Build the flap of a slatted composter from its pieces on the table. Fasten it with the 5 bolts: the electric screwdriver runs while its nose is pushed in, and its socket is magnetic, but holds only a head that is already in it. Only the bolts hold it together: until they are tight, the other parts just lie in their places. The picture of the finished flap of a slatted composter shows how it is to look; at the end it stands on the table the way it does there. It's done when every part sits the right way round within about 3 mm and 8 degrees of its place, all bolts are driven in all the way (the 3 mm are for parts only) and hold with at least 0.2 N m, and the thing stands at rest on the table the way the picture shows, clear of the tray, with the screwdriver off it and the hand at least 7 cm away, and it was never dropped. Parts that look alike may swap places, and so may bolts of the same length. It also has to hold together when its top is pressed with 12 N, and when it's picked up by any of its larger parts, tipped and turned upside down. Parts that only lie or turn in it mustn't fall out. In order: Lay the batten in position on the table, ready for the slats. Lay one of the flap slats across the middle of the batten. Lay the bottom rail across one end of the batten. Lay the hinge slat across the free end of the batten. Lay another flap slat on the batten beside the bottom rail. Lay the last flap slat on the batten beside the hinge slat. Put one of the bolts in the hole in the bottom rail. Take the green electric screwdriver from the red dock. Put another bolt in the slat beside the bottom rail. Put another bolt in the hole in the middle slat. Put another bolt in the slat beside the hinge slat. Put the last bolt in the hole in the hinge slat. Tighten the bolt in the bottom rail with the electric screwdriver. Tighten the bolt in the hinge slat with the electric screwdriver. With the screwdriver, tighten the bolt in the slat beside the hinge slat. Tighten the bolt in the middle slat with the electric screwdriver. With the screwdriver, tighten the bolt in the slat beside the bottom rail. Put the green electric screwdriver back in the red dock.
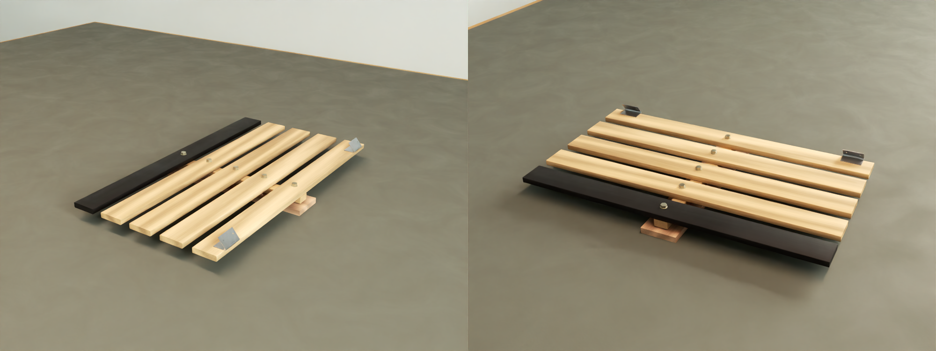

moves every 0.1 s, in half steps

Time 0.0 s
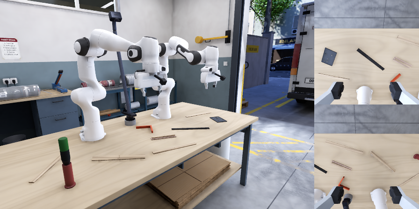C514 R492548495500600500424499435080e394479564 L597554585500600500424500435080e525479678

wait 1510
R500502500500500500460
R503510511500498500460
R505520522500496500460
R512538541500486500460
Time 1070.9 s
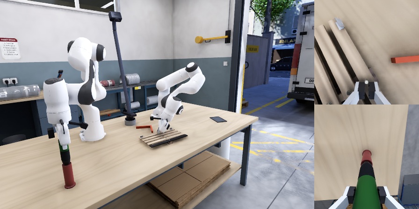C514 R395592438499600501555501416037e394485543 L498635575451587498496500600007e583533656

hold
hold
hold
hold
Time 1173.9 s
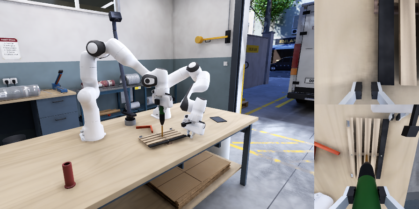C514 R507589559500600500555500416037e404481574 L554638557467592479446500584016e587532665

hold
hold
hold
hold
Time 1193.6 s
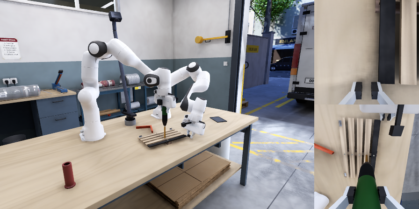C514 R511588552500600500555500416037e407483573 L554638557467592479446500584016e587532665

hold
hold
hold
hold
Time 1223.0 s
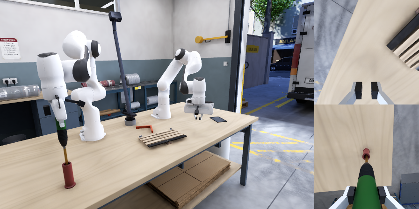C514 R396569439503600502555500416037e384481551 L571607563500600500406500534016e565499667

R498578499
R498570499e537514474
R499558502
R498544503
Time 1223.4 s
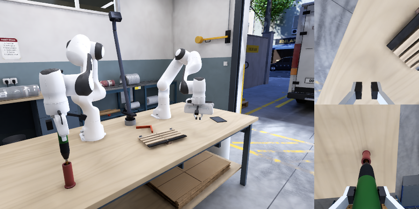C514 R395584439503600502555500416037e391484546 L571607563500600500406500534016e565499667

R497530501
R500520500
R500516500
R500514500
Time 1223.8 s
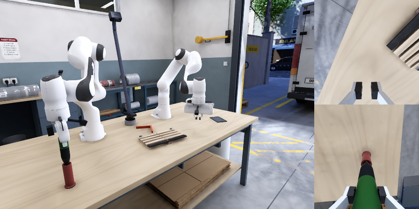C514 R395590439503600502555500416037e394485544 L571607563500600500406500534016e565499667

R503514499
R503508499
R503504499
hold
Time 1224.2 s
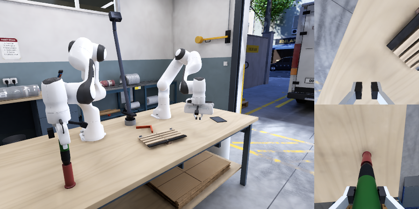C514 R395592439502600503555501416037e395486543 L571607563500600500406500534016e565499667

R503500499
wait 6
R503502499499500497525
hold
hold
hold
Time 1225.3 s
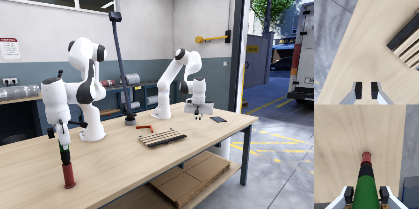C514 R396592438502600503555501416053e395486543 L571607563500600500406500534016e565499667

hold
hold
R498494499
R498482499
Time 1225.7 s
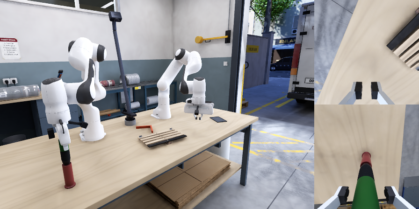C514 R395592439503600502555501416062e395486543 L571607563500600500406500534016e565499667

R498466499
R498446499
R494430494
R488418485
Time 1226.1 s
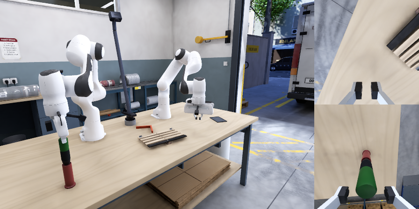C514 R395582438503600502554500416062e390483547 L571607563500600500406500534016e565499667

R474422477
R461440469
R459462467
R469478474
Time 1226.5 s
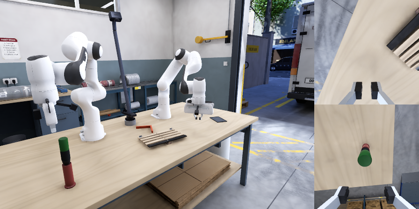C514 R388569432503600502554500416062e388483546 L571607563500600500406500534016e565499667

R483488482
hold
R498500499
hold
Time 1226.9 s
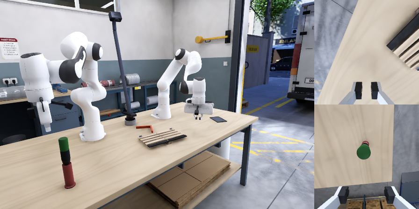C514 R386567430503600503554501416062e389484545 L571607563500600500406500534016e565499667

hold
hold
hold
hold
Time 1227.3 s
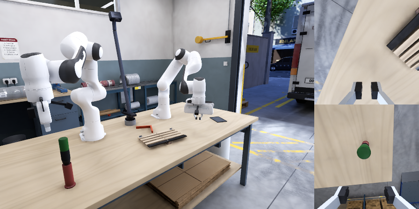C514 R386567430503600502554500416062e389484545 L571607563500600500406500534016e565499667

hold
hold
hold
hold
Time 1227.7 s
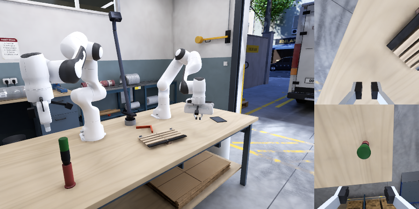C514 R386567430503600502554500416062e389484545 L571607563500600500406500534016e565499667

done
